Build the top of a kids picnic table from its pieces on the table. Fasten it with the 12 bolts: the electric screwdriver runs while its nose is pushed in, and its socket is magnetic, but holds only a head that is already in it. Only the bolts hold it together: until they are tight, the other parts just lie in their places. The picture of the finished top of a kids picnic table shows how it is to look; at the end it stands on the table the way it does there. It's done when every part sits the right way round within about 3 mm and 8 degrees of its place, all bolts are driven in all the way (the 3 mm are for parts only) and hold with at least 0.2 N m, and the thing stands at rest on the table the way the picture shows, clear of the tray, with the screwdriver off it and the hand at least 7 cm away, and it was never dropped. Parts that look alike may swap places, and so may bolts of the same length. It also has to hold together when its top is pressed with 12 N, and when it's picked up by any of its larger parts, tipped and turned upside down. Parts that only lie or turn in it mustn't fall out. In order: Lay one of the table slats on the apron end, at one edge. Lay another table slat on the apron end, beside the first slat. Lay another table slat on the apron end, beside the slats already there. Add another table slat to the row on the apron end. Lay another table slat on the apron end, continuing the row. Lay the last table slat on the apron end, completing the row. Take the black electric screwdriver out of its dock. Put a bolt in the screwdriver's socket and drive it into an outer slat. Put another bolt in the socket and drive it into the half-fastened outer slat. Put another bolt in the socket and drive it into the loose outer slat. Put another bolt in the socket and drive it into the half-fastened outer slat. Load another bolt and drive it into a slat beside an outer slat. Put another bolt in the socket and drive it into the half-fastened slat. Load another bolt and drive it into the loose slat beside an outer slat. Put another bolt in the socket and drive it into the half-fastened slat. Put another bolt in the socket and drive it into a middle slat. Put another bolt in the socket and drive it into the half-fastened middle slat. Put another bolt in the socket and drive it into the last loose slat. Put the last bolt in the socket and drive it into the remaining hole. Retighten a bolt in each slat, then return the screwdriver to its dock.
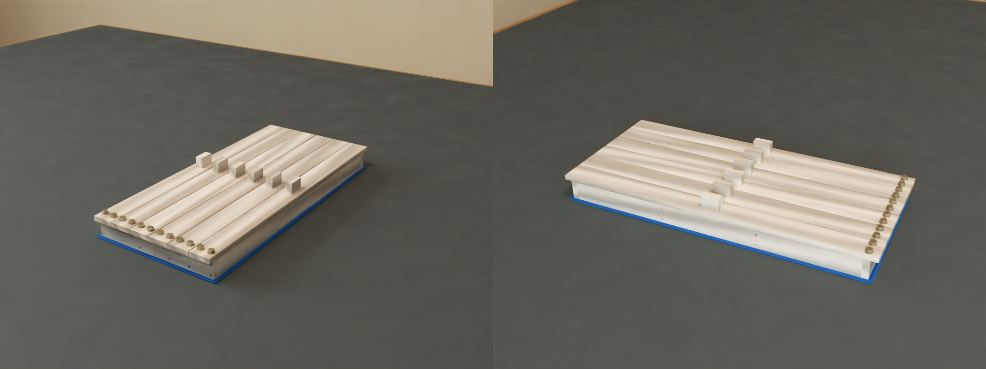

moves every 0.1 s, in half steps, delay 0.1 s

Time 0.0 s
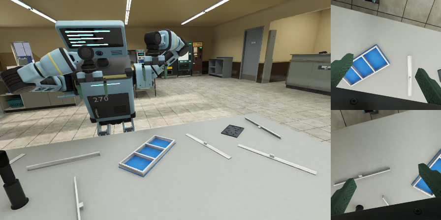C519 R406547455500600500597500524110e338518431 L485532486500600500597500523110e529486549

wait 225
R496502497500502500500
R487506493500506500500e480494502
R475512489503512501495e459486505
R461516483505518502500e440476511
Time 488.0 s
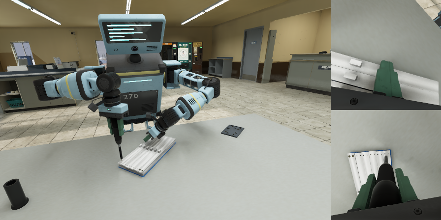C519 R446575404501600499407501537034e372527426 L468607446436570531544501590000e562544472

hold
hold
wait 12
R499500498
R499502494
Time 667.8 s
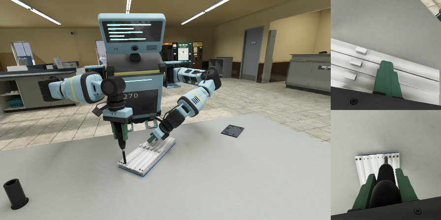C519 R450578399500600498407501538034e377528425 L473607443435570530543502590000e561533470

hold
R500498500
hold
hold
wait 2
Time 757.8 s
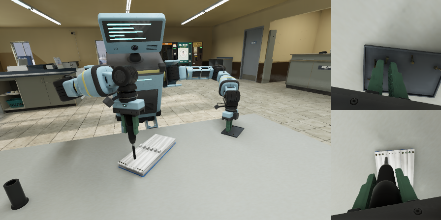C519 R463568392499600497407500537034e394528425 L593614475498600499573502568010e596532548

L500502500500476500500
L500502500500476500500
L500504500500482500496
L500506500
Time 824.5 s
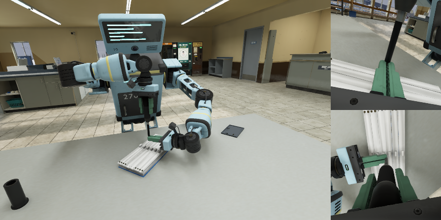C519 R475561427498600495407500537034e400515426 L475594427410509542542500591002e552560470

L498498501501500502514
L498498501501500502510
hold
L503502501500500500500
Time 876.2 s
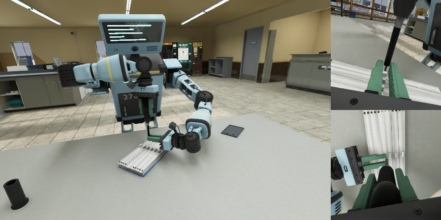C519 R475562426498600494407500537034e400515426 L475593427410508542543500590012e552563471

R483490470 L522514499494500490500
R470500446 L525520507490500478503
R461514428499500503500 L520522514485500469497
R457524419 L513520518483500466500
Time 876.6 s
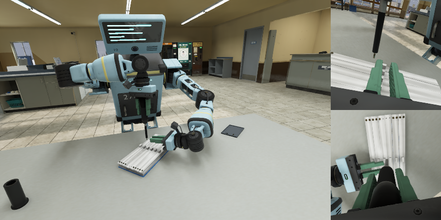C519 R472561419498600494407500537034e396515426 L479596427411517542542500591015e555561472

R453528416 L508518523483500466500e539452508
R456530422 L507516524483500466500
R465530435500500500500 L506516522483500466493
R476532454 L506514522483500466500
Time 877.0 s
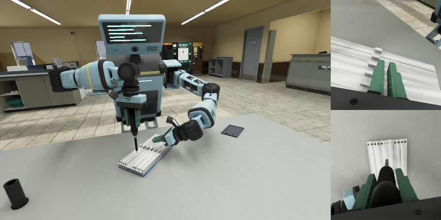C519 R462567402497600494407499537034e390520425 L481600432419544538543501590007e563551474

R486530476 L506518522485500469500
R494524490 L506522519487500473500
R499516498 L505524513489500481500
R500506500 L504522507494500490500
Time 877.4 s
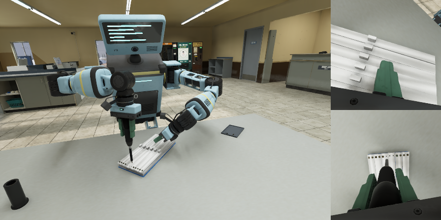C519 R459574395497600495407499537034e388524425 L482604436431565532543501590000e567543475

L502516503
R500498500 L500508500
hold
hold
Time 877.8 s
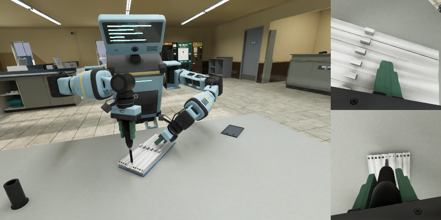C519 R459575395497600494407499537034e388524424 L483607437434569530543501590000e567542475

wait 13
R499498498
R498500497
R496502493
R496502493
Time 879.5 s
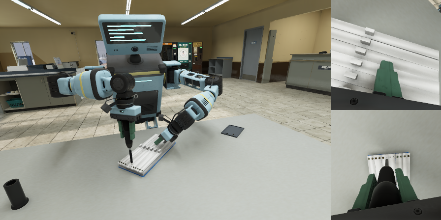C519 R458575394497600494407499537034e388524424 L483607437434569530543501590000e567542475

R497502495
R498502497
hold
R498500501
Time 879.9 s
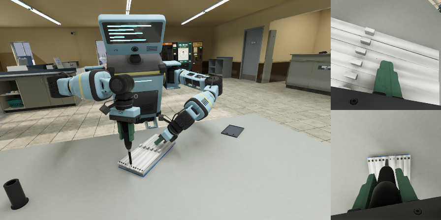C519 R458576393497600494407499537034e388525424 L483607437434569530543501590000e567542475

R501502502
R500502500
hold
R500498500
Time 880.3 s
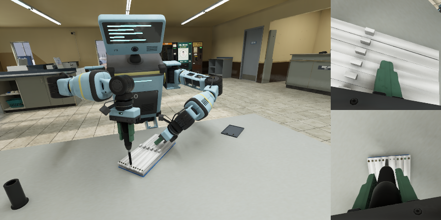C519 R458577393497600494407499537034e388525424 L483607437434569530543501590000e567542475

hold
hold
hold
hold
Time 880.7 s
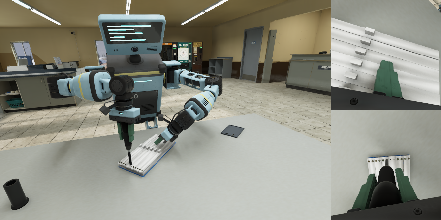C519 R458577393497600494407499537034e388525424 L483607437434569530543501590000e567542475

hold
hold
hold
hold
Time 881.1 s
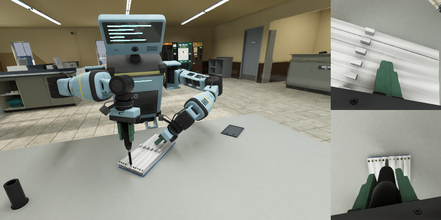C519 R458577393497600494407499537034e388525424 L483607437434569530543501590000e567542475

hold
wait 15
R501496502
R499494503
hold
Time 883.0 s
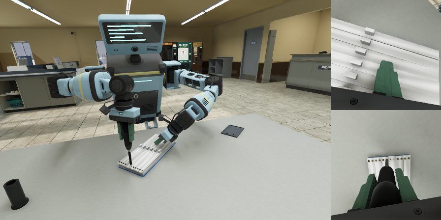C519 R458576393497600494407499537034e388525424 L483607437434569530543501590000e567542475

R500500500
hold
R500502500
hold
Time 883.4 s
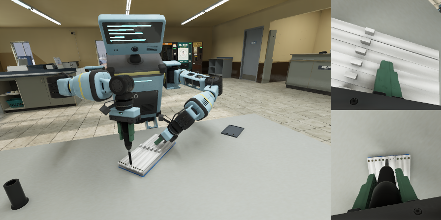C519 R458576393497600494407499537034e387525424 L483607437434569530543501590000e567542475

R498502501
R500502500
R500504500
R500504500501500502500
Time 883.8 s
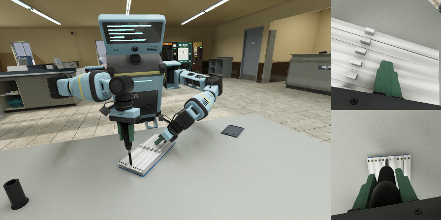C519 R458577393497600495407500537034e387526424 L483607437434569530543501590000e567542475

hold
R498502501
R498502501
R498504501
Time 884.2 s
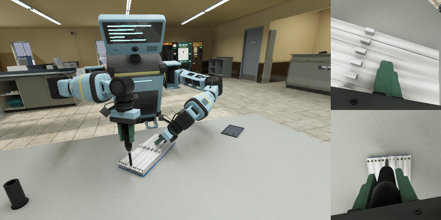C519 R458578393497600495407499537034e388526424 L483607437434569530543501590000e567542475

R500504500
R500498500
hold
hold
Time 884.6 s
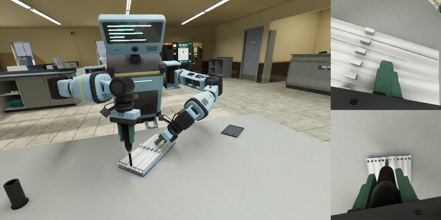C519 R458578393497600495407499537034e388526424 L483607437434569530543501590000e567542475

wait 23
R498500501 L500502500
R498502501 L500504500
L498504501
L498504501
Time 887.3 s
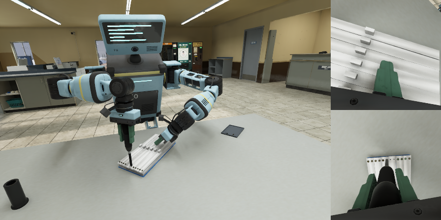C519 R458578393497600495407500537034e387526424 L483608437434569530543501590000e566542475

L500504500
L500504500
hold
hold
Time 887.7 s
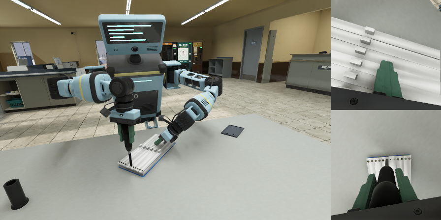C519 R458578393497600495407500537034e387526424 L483608437434569530543502590000e566543475

hold
hold
hold
hold
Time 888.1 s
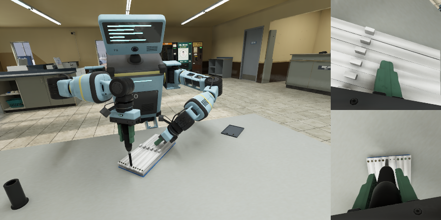C519 R458578394497600495407500537034e387526424 L483608437434569530543502590000e566543475

hold
hold
hold
hold
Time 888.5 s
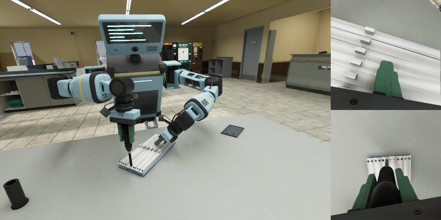C519 R458578394497600495407500537034e387526424 L483608437434569530543502590000e566543475

hold
hold
hold
hold
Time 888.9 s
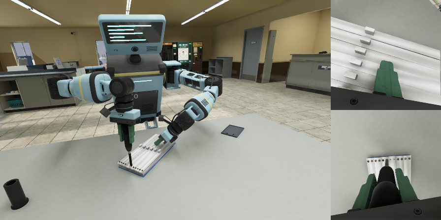C519 R458578394497600495407500537034e387526424 L483608437434569530543502590000e566543475

hold
hold
hold
hold
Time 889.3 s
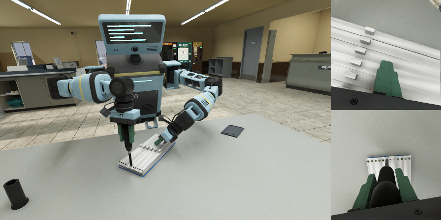C519 R458578394497600495407500537034e387526424 L483608437434569530543502590000e566543475

hold
hold
hold
hold
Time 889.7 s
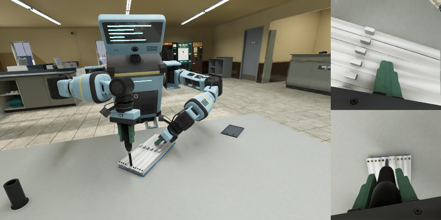C519 R458578394497600495407500537034e387526424 L483608437434569530543502590000e566543475

hold
hold
hold
hold
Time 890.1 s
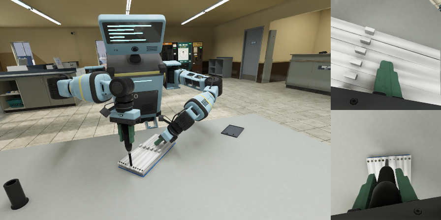C519 R458578394497600495407500537034e387526424 L483608437434569530543502590000e566543475

hold
hold
R498504501
R498506501
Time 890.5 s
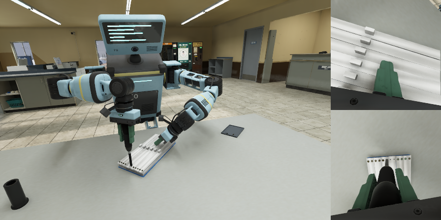C519 R458578394497600495407500537034e387526424 L483608437434569530543502590000e566543475

R500508500
R500508500
R498508501
R497510499
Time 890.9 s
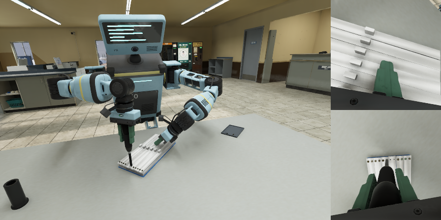C519 R458579394497600494407499537034e387526424 L482608437434569530543502590000e566543475

hold
hold
R500508500
R500510500
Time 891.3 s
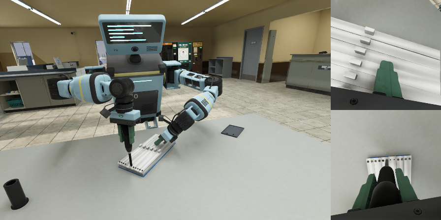C519 R458579394498600495407500537034e387527424 L483608437434569530543502590000e566543475

hold
hold
hold
R497510499 L502504499
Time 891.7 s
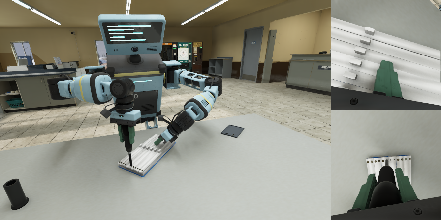C519 R458579394497600494407499537034e388527424 L482608437434569530543502590000e566543475

hold
hold
hold
R498510501
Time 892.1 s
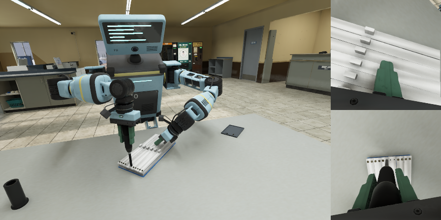C519 R458580394497600495407500537034e387527424 L483608437434569530543502590000e566543475

hold
hold
R499510498
hold
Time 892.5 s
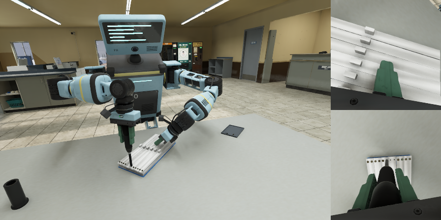C519 R458580394497600494407500537034e387527424 L483608437434569530543502590000e566543475

hold
R498510501
hold
hold
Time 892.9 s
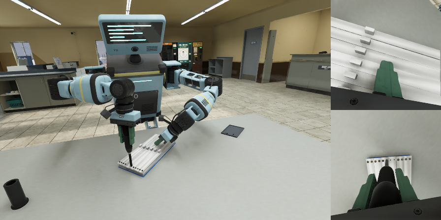C519 R458580394497600494407499537034e387527424 L483608437434569530543502590000e566543475

R497510499
hold
hold
R500510500
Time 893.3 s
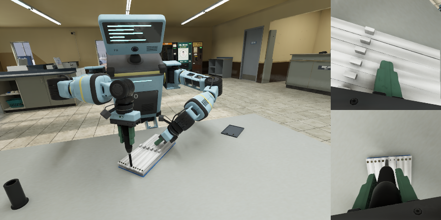C519 R458580394497600494407500537034e387527424 L483608437434569530543502590000e566543475

hold
hold
R497510499
hold
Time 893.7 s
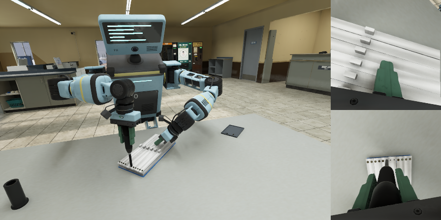C519 R458580394497600494407499537034e387527424 L483608437434569530543502590000e566543475

hold
hold
R500512500
hold
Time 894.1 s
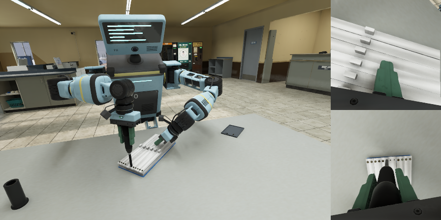C519 R458580394497600494407500537034e387527424 L483608437434569530543502590000e566543475

hold
R497510499
hold
L500504500
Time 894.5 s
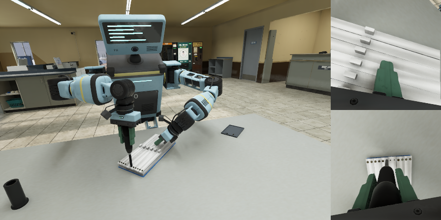C519 R458581394497600494407499537034e387527424 L483608437434569530543502590000e566543475

hold
hold
R499512498
hold
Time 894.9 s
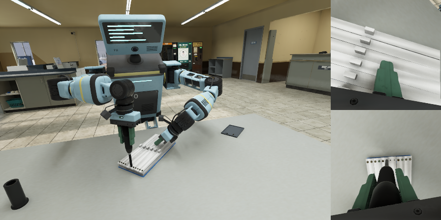C519 R458581394497600495407500537034e387527424 L483608437434569530543502590000e566543475

hold
hold
hold
hold
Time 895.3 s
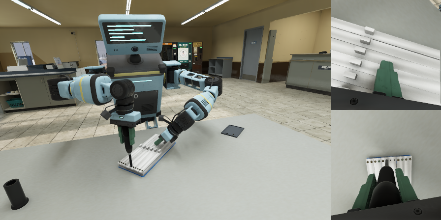C519 R458581394497600495407499537034e387527424 L483608437434569530543502590000e566543475

Re505580502
hold
R497512499
hold
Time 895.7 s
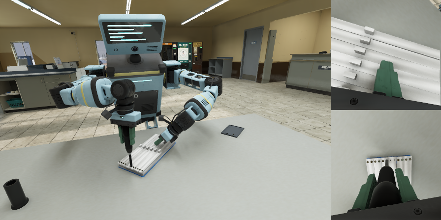C519 R458581394497600494407499537034e388536424 L483608437434569530543502590000e566543475

hold
hold
hold
hold
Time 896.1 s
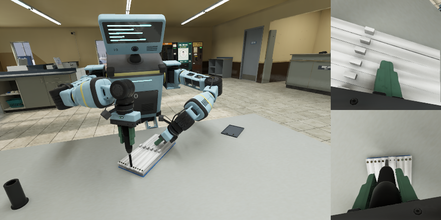C519 R458581394497600494407500537034e388537424 L483608437434569530543502590000e566543475

hold
hold
hold
hold
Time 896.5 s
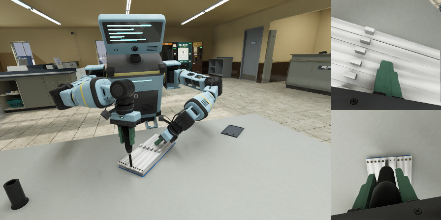C519 R458581394497600494407500537034e388537424 L483608437434569530543502590000e566543475

hold
R499508498
R499500498
R498488501
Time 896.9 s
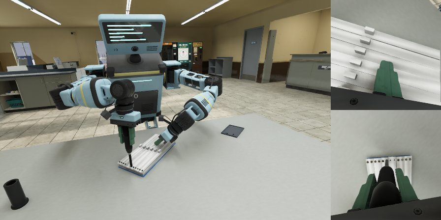C519 R458581394497600494407499537034e388537424 L483608437434569530543502590000e566543475

R497476502
R494460506 L501498502
R490446510498500501500 L501486502
R491452512496500500500e484464500 L505468502499494498500
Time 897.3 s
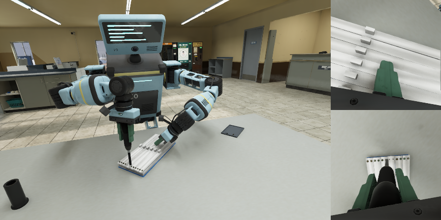C519 R457576394497600495407499537034e388534424 L483608437434569530543501590000e566543475

R492468509 L514452501498484497500
R496480505e489478501 L522454502498474497500
R499490503 L528470500498468497500e539462537
L531490503499464494500
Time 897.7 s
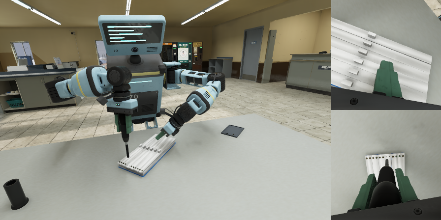C519 R455569396497600493407500537034e386529424 L485599437433571521532502595000e572537480

R500498500499500498500 L532496500499462494500
R500500500 L531504503501464493500
L533502502501464493500
L533502502501462493500
